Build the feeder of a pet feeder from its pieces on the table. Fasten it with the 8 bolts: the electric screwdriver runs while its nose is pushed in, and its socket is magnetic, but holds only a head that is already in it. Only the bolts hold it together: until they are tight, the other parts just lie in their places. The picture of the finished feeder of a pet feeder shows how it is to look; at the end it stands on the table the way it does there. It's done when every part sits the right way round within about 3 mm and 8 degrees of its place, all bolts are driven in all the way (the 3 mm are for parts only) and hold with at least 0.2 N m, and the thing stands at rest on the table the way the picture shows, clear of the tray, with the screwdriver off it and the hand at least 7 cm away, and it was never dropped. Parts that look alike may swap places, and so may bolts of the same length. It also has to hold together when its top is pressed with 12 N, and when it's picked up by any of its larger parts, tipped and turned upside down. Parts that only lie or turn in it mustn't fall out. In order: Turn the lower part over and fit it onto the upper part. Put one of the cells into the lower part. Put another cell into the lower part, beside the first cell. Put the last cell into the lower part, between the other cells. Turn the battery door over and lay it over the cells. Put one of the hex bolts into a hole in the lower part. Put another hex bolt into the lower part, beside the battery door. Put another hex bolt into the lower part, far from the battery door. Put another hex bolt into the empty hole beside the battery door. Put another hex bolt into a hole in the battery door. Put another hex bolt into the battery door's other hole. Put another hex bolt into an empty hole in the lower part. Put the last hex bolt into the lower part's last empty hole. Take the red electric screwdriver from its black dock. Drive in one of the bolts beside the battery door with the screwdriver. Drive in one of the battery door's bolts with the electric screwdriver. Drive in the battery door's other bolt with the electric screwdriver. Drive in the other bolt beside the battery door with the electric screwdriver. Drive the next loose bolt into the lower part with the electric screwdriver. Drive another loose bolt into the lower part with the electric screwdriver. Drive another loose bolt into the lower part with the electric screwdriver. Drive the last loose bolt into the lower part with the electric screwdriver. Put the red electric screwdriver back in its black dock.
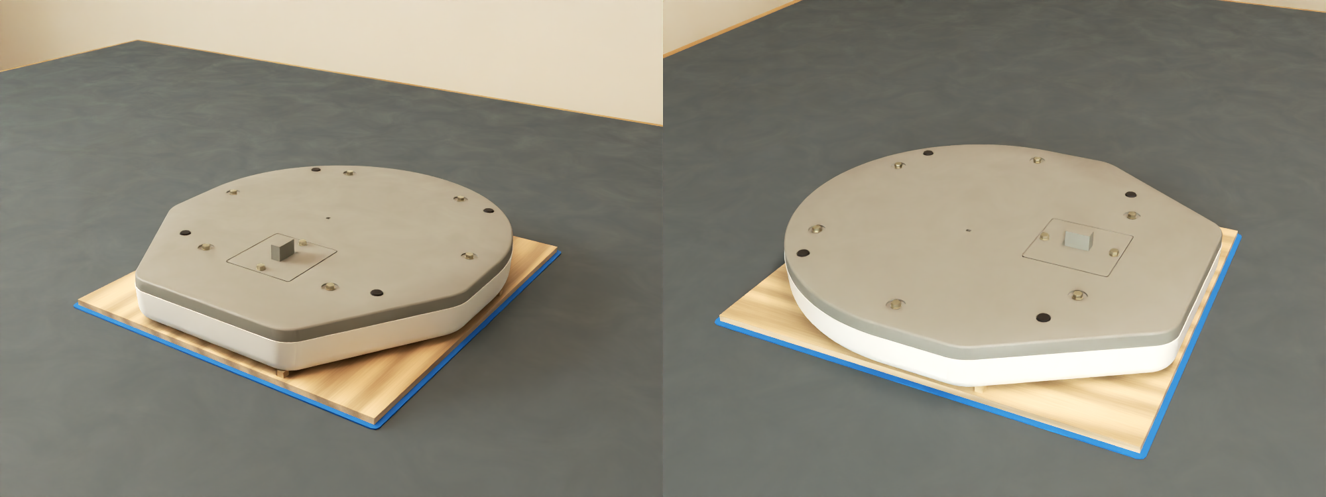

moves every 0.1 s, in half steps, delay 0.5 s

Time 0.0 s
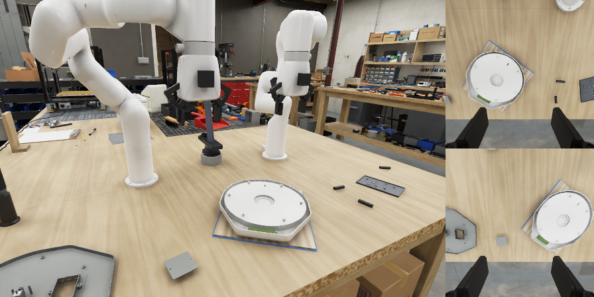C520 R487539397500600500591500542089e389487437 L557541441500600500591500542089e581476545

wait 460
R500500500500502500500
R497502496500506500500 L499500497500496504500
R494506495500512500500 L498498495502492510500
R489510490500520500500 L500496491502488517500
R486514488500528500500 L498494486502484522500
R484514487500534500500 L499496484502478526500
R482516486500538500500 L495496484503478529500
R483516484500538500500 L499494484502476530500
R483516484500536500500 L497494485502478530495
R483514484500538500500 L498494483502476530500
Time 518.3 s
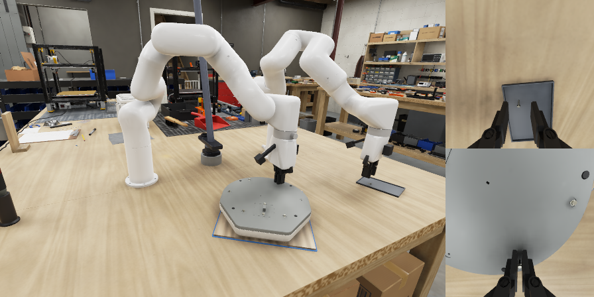C520 R553600438499600500458499591006e463487457 L649604461500600500581500559034e557495484

R499502497
hold
R501502498
R500502500
R500502500
hold
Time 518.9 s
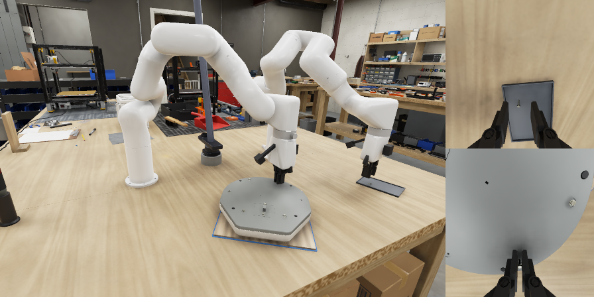C520 R553600438500600500458499591006e463487457 L649604461500600500581500559034e557495484

hold
hold
hold
hold
hold
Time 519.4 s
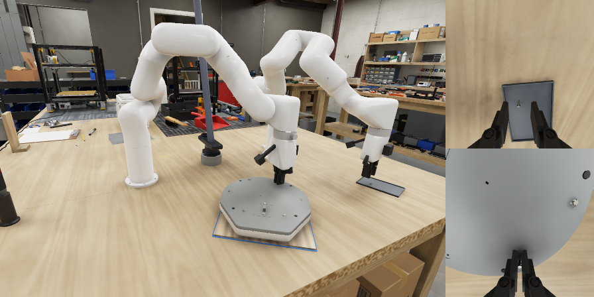C520 R553600438500600500458499591006e463488457 L649604461500600500581500559034e557495484

hold
hold
hold
hold
hold
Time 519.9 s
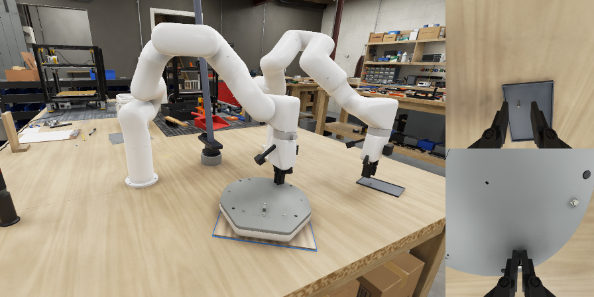C520 R553601438499600500458499591006e463488457 L649604461500600500581500559034e557495484

hold
hold
hold
hold
hold
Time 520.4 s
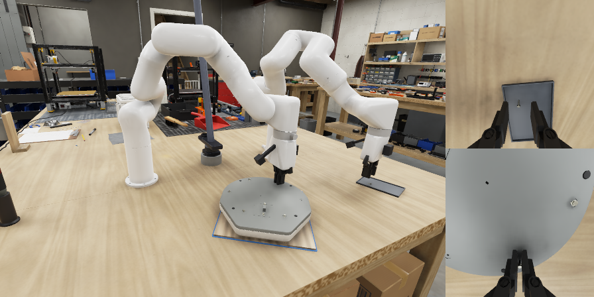C520 R553601438499600500458499591006e463488457 L649604461500600500581500559034e557495484

hold
hold
hold
hold
hold
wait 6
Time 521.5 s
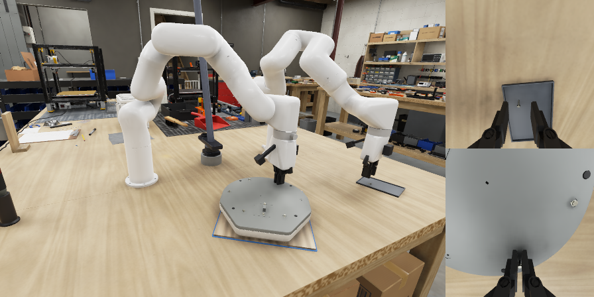C520 R553600438499600500458499591006e463488457 L649604461500600500581500559034e557495484

hold
hold
hold
hold
hold
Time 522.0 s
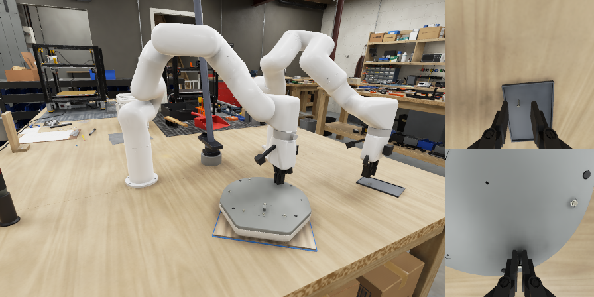C520 R553600438499600500458499591006e463488457 L649604461500600500581500559034e557495484

L499500502500500500475
R500502500 L499502502
L500506500
R500504500 L498512499
R500504500 L498516499
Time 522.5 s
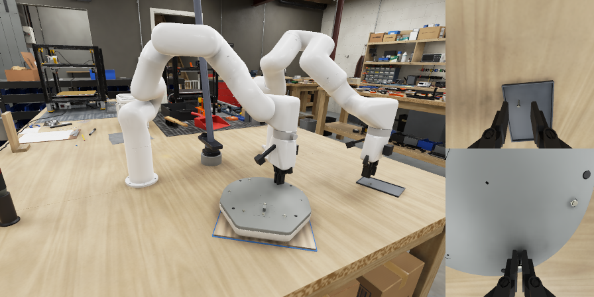C520 R553600438499600500458499591006e463488457 L649604461500600500581500559034e557495484

R500506500 L499520502
R502504501500500500505 L499522502
L497520501
R500502500 L500516500
R498502499 L500512500
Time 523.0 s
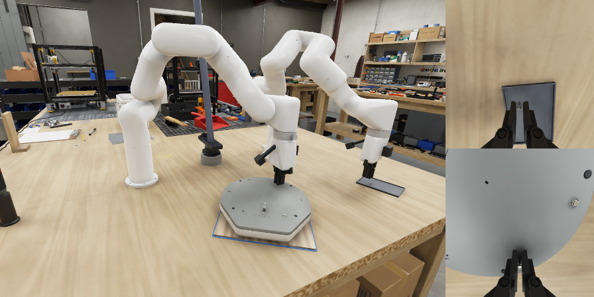C520 R553601438499600500458499591006e464488457 L648606461500600500581500559008e557496483

R498498499 L501508498
R500490500501500498500 L499504497
R503478499 L502504501
R510464498502500492500 L500504500
R518458496505500487500 L500504500
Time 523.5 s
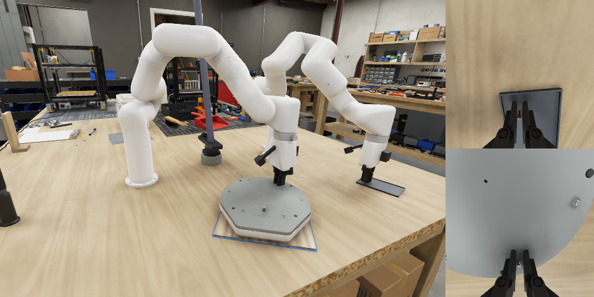C520 R553601438499600500458499591011e464488457 L648610461500600500581500559008e559497481

R530458491511500479500 L500504500
R540462492514500473500
R547462488514500469500
R549464489515500467500 L500506500500500500495
R548464487515500467500
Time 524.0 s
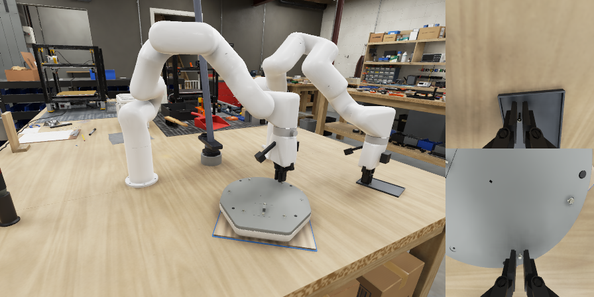C520 R554596438503600501458500591011e462486457 L648612461500600500581500559008e559498481

R548464487515500467500
R546464490515500467500 L497504501502500501494
R538472488515500472500 L497504501
R527482492510500481500 L497504501500500500500
R516488495505500487500
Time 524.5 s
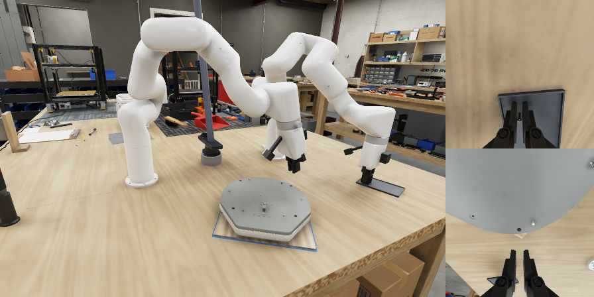C520 R565586435528595513458500591011e458484454 L648612461500600500581500559007e559498481

R510494498
hold
hold
hold
hold
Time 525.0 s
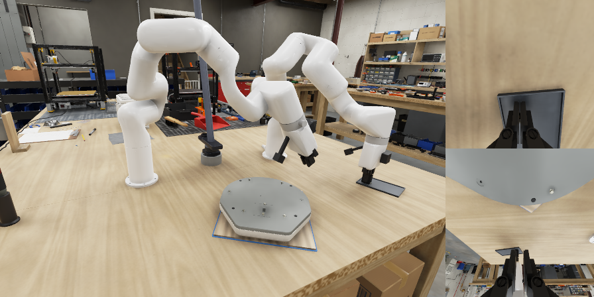C520 R575579433549584523457499590011e457485450 L648612461500600500581500559002e559498481

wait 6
L497500501
L497494501
L496480500499502502500
L495464497497506501500
L488458493495512502500
L479458489489520503500
L472462485486526504500
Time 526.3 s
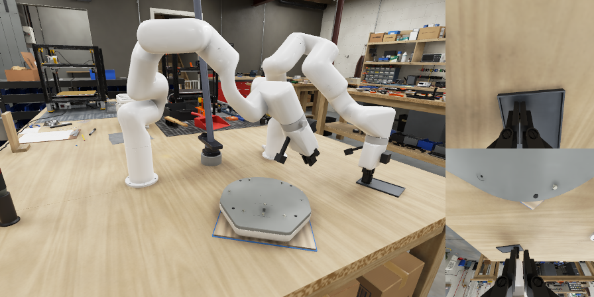C520 R576579432550583524457500590011e457485449 L648612461500600500581500559002e559498481

L465468484486528504500
L460472481484532505500
L459478483484532505500
L461484484484532505500
L457492482484532505500
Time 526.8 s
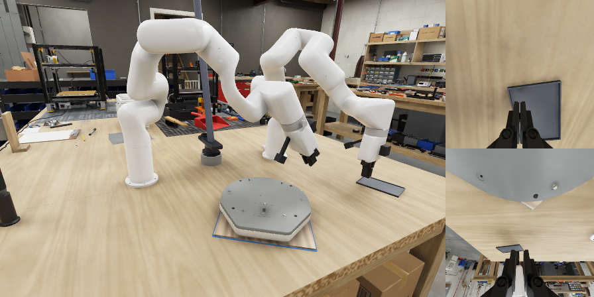C520 R576579432550583524457500590011e457485449 L645603460499600496586503551002e557492488

L458496485484532505500
L456498484484532505500
L460498486484532505500
L462498487482532504500
L463498485484532505500
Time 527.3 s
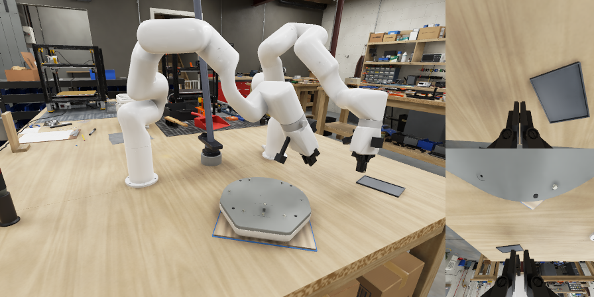C520 R576579432550583524457500590011e457485449 L635597455492598483596512524002e557483501

L460500486483532507500
L459498483483532507500
L458498485484532505500
L459496483482532504500
L458496485484530505500
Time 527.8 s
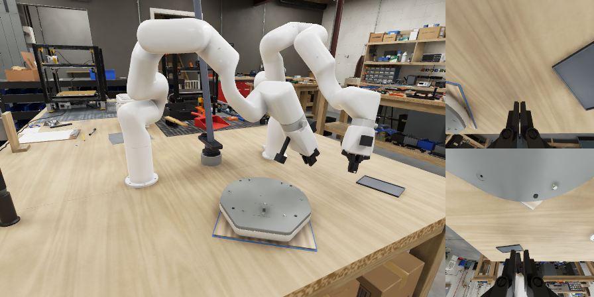C520 R576579432550583524457500590011e457485449 L625596452482594472598517493002e560479511

R502502501 L459496488484530505500
R504506502 L458492485484532505500
R505508503 L460490486484532505500
R507510504 L459488483482532504500
R508510502 L460488486484532505500
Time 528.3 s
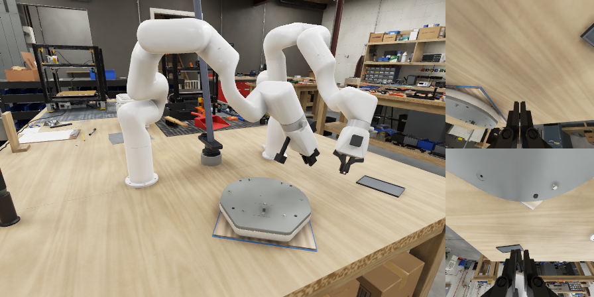C520 R576579432550583524457500590011e457485449 L614595447468588465591518462002e565477516

R505512503 L461488484484532505500
R505510503 L460488486484532505500
R507508504 L459488488482532504500
R505508503 L464488488484530505500e555502524
L465490489486528506500
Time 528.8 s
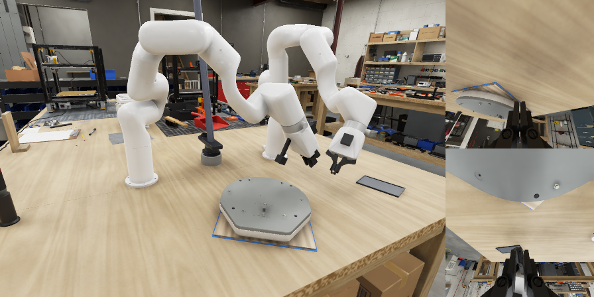C520 R577580433550583524457500590011e458486449 L604593444455581464575513436002e570476519

L475494491489522503500
R500500500 L479494493492516503500
L489496494496508500500
hold
hold
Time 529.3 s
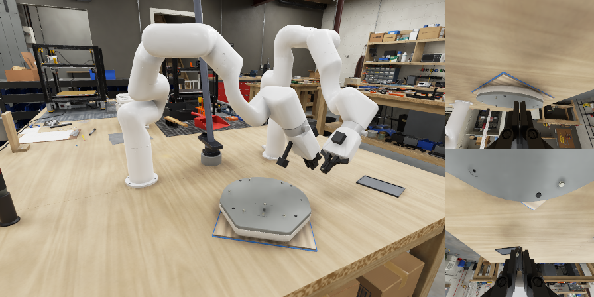C520 R579583433550583524457500590011e460487448 L593590440441574467553504415002e581476524

hold
hold
hold
hold
hold
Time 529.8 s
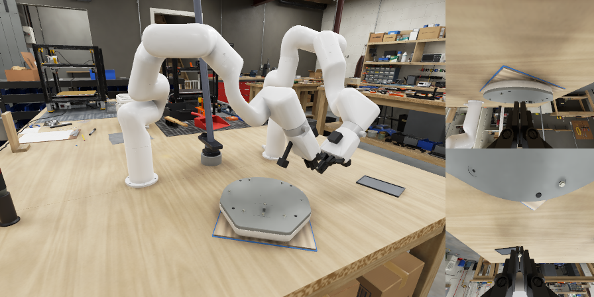C520 R579583434550583524457500590011e460487448 L589589438436571470542500409002e588477526

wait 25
R502504501
R505508503
R505510503
R505508503
R506508501
R507510504
R507510504
R505510503
R505510503
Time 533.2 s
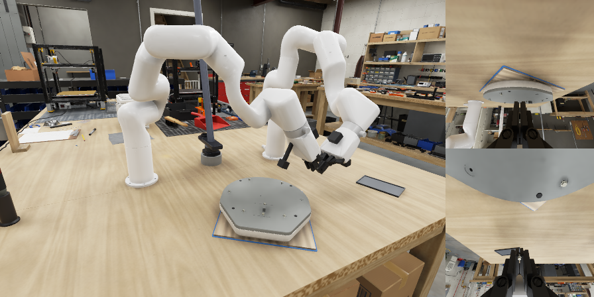C520 R579584434550583524457500590011e461488448 L589589438436571470542500409002e588477526

R505504503
R505504503
R505506503
R500500500 L500500500
R497498501
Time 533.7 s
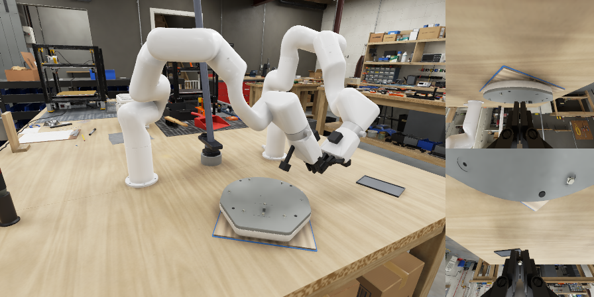C520 R581587434550583524457500590011e463489447 L589589438436571470542500409002e588477526

hold
hold
hold
hold
hold
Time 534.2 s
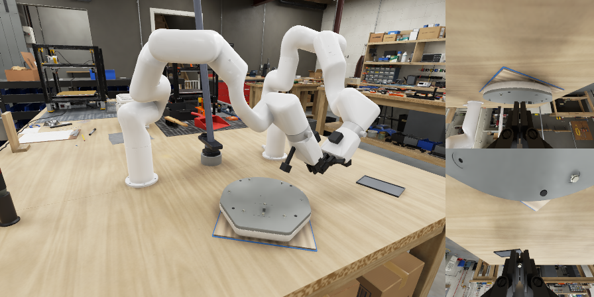C520 R582587435550583524457500590011e464490447 L589589438437571470543500409002e588477526

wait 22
R500500500500500500495
hold
hold
hold
hold
hold
hold
hold
hold
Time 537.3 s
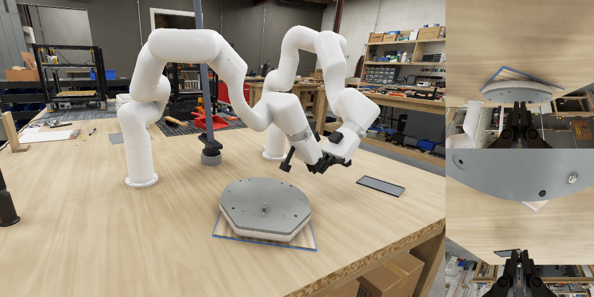C520 R581587435550583524457500590006e464490447 L589589438436571470542500409002e589477527

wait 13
L500500500500500500514
L500500500500500500503
hold
L500500500
R498498495 L504500502
R495494493 L511498508501498498500
R490490488501502503500 L523496517503498495500
R483494480497502510500 L533492527507500488500
